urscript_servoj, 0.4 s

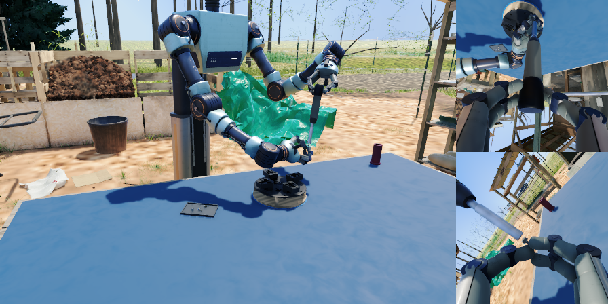R joints 26 0 45 87 -80 30, 560 -3 909, 15 98 -10, 64 -18 -75, 0, tips 0 -6 130, 12 4 131, -12 6 130. L joints 30 4 101 60 -105 -137, 554 69 1129, 16 -79 -59, 97 22 -3, 26, tips 0 22 145, 12 -20 146, -12 -22 146. Torso joints 796. Base. Camera 1095 -1095 1289, -62 72 -32, 76 65 0
servoj([0.4461, -0.0070, 0.7835, 1.5159, -1.3877, 0.5229]) # right
rq_move(255) # right
set_thumb([0.000, -0.006, 0.130]) # right
set_index([0.012, 0.004, 0.131]) # right
set_middle([-0.012, 0.006, 0.130]) # right
servoj([0.5195, 0.0677, 1.7713, 1.0497, -1.8277, -2.3977]) # left
rq_move(202) # left
set_thumb([0.000, 0.022, 0.145]) # left
set_index([0.012, -0.020, 0.146]) # left
set_middle([-0.012, -0.022, 0.146]) # left
set_torso([0.796])
set_base([0.000, 0.000, 0.0000])

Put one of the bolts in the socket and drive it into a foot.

servoj([0.4169, -0.0138, 0.8468, 1.4921, -1.3628, 0.5555]) # right
set_thumb([0.000, -0.005, 0.128]) # right
set_index([0.012, -0.001, 0.128]) # right
set_middle([-0.012, 0.005, 0.130]) # right
servoj([0.5192, 0.0692, 1.7723, 1.0536, -1.8255, -2.3961]) # left
rq_move(232) # left
set_thumb([0.000, 0.001, 0.136]) # left
set_index([0.012, -0.006, 0.141]) # left
set_middle([-0.012, -0.002, 0.138]) # left
set_base([0.000, 0.000, 0.0002])
